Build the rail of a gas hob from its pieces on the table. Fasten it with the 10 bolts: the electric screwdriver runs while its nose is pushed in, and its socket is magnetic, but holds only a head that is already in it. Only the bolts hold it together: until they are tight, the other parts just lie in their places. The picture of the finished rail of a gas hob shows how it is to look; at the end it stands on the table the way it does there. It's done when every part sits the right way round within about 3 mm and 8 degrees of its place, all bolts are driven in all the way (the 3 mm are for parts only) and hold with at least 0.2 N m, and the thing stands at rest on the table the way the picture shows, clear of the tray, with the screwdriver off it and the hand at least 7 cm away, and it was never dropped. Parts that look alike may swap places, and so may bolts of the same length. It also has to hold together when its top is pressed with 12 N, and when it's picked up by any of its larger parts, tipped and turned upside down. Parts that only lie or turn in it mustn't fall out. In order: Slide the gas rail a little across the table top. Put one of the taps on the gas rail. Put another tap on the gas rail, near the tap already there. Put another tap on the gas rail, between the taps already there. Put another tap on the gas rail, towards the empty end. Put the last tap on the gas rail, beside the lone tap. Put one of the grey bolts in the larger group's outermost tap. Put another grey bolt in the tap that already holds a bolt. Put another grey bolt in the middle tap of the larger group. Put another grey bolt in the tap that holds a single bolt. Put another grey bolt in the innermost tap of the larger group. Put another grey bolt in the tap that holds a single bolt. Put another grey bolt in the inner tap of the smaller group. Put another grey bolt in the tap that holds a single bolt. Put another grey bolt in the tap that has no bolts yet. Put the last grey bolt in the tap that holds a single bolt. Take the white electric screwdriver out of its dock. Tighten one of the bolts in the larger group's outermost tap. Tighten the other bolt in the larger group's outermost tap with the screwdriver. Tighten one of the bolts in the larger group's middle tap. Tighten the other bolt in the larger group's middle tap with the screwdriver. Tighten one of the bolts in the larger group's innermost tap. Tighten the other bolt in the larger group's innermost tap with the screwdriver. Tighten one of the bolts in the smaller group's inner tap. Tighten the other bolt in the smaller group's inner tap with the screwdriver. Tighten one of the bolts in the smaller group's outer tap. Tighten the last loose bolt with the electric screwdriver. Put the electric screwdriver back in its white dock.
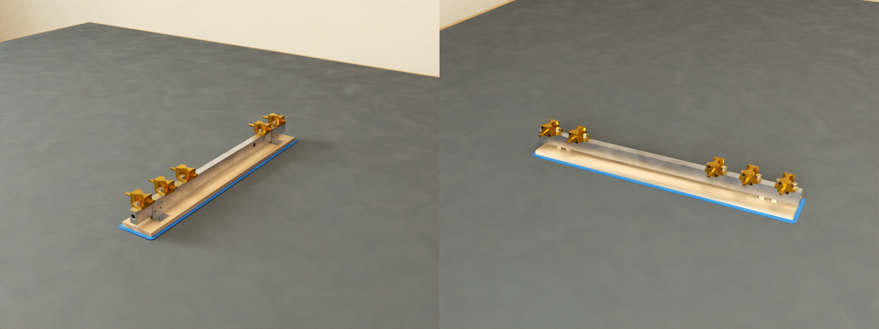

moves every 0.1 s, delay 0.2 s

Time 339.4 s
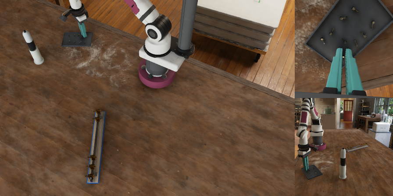C557 R416772525501600499440501580005

R504488478502481494500
R505490467503470492500
R506495459503462489500
R508498454503457487500
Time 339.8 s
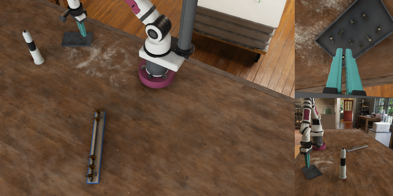C557 R417767518507600503424503565005

R508498452504455486500
R508498452504455486500
R508496450504455485500
R508494448505455485500
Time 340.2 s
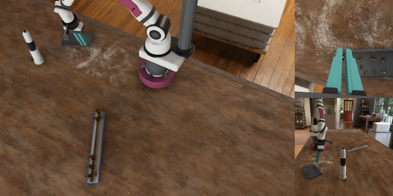C557 R421765496520596521402521498005

R507495449505456485500
R507497451506456484500
R506499451507456484500
R505499451508457484500
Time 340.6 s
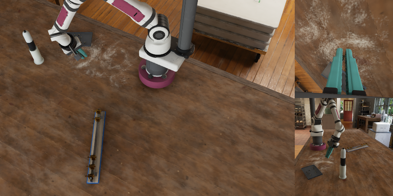C557 R424763477520589541425541448005

R506498451509458484500
R507498451509458485500
R508497451511458485500
R508496454512461486500
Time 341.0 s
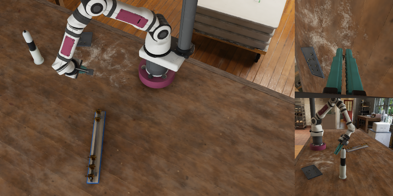C557 R426762453502577564489564424005

R506498470507475491500
R502500489502491496500
hold
hold
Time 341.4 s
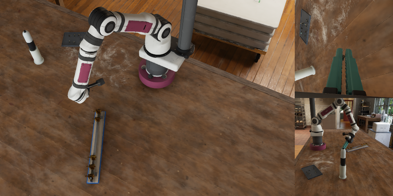C557 R429760440486570570526571435005

hold
hold
R500500498500498499500
R502498481506484495500
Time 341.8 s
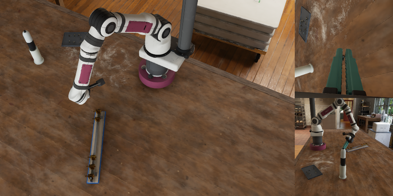C557 R429761440486570570526571435005

R504496462512468491500
R506496452516462489500
R508496450518461489500
R507496449519460490500
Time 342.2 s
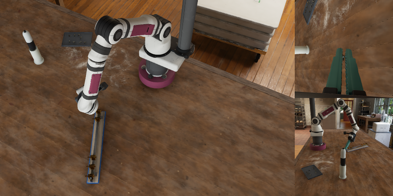C557 R430759426466561571555574462005

R505497449519461491500
R505498449520462492500
R506497449521462494500
R507495449522462496500
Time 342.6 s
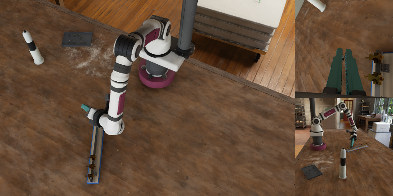C557 R433758403435549559571567523005

R508495448522462498500
R508497448522462500500
R509498450522463502500
R509498451522463504500
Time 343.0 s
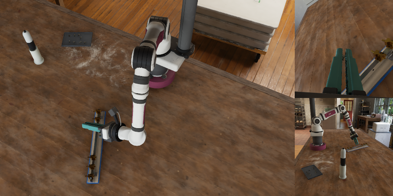C557 R437756378409535524539544581005

R508496450522463505500
R507496451520465507500
R506499454518467508500
R506503464514473507500
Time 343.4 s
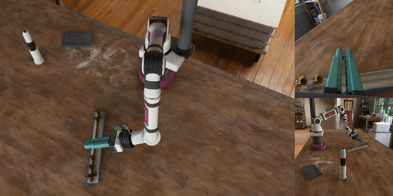C557 R440755360404526489494519598005

R506506475510481506500
R503507486505489504500
R501506494502495502500
R500503498
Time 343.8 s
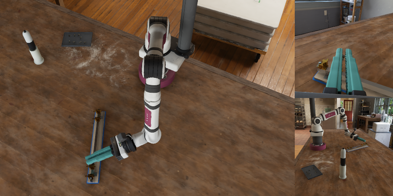C557 R442757348409521466465502594005

R500501499
hold
hold
hold
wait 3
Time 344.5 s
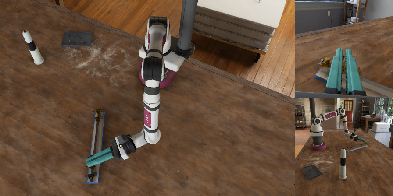C557 R442758347409521464464501593005

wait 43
R500501499
R501501496
R503501492
R505501487
R506502485500499500500
R506503487
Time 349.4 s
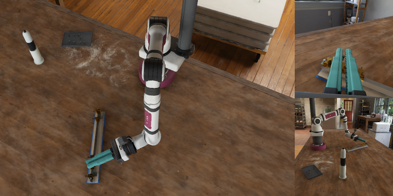C557 R444758344409521465464501593005

R505505491
R502505496
R500505499
R499504500
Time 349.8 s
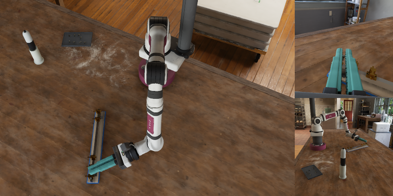C557 R446760340409521464463501593005

R500502500
R500501500
hold
R500500500
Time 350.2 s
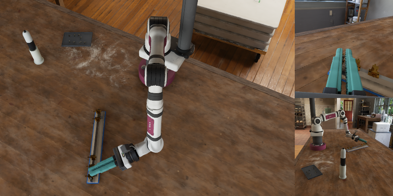C557 R445761340409521464463501593005

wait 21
R500500500501500499500
hold
R500500500501500499500
R500501500501500498500
R500502500501500497500
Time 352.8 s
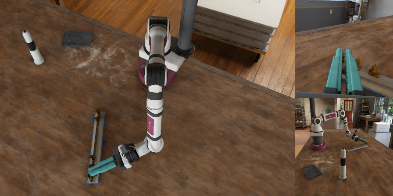C557 R445761340410522464463500593005

R500502500501500498500
hold
R500501500
hold
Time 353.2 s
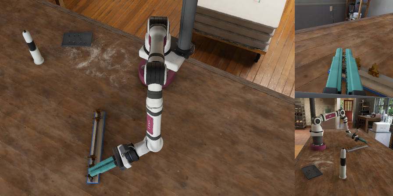C557 R445762340410525464463500593005

R500501500
hold
hold
hold
hold
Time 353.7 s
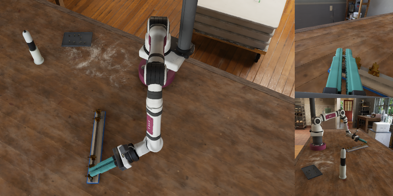C557 R445762340410525464463500593005

hold
hold
R500500500500500500504
hold
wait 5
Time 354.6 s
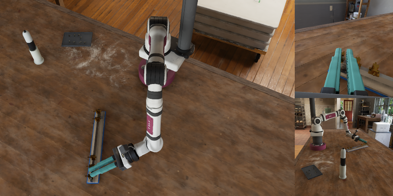C557 R445762340410525464463500593009

hold
hold
hold
hold
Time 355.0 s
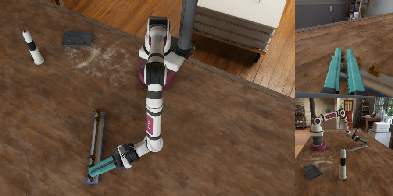C557 R445762340410525464463500593009

hold
hold
hold
hold
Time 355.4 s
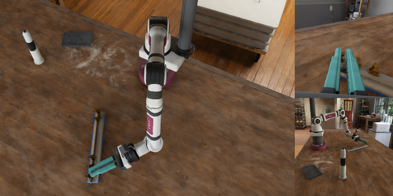C557 R445762340410525464463500593009

hold
hold
hold
hold
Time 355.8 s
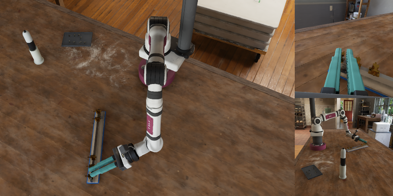C557 R445762340410525464463500593009

hold
hold
hold
hold
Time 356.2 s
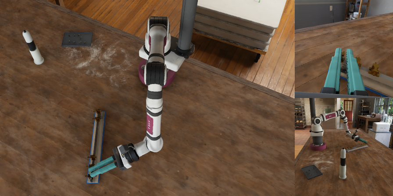C557 R445762340410525464463500593009

hold
hold
hold
hold
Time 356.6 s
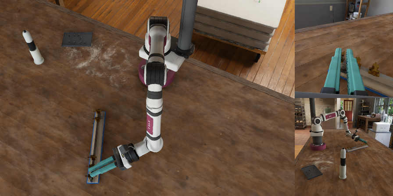C557 R445762340410525464463500593009

hold
hold
hold
hold
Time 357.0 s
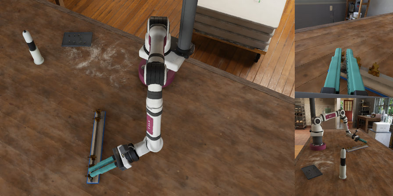C557 R445762340410525464463500593009

hold
hold
hold
hold
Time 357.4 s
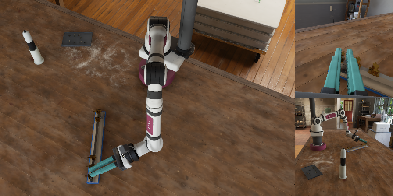C557 R445762340410525464463500593009

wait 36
R500499500
R500496500
R500493503499502499500
R498489509497505498500
R495489518493512496500
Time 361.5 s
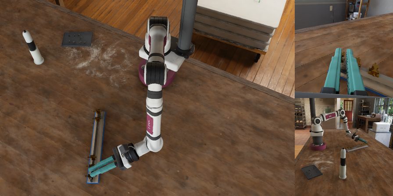C557 R445761340410526464463500593009

R492491528487520494500
R490496538483526493500
R488500545480530493500
R488501549479533494500
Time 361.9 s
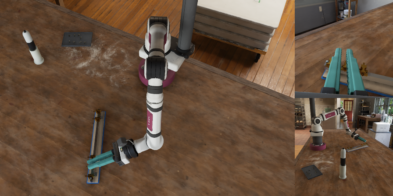C557 R443757350406528480484516597009

R489501550478534495500
R488502550477535497500
R487503549477535499500
R486503549477536500500
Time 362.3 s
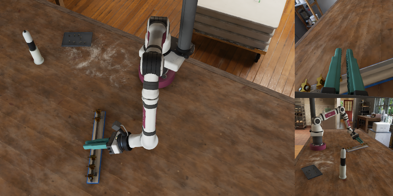C557 R437757370408536515531546583009

R488502549478536502500
R489500549479536504500
R487499550479536505500
R486500550479536506500
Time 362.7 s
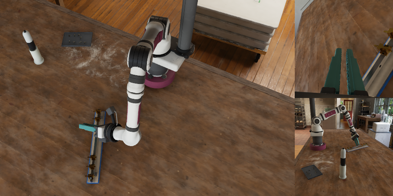C557 R432758392424546546563569537009

R486500548480537508500
R487501547481537509500
R487502547481537510500
R488502548482538511500
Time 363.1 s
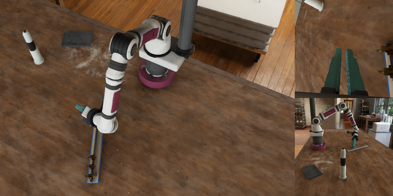C557 R425758413449557564559578479009

R489502549484538511500
R491502537488529509500
R496500518495514505500
hold
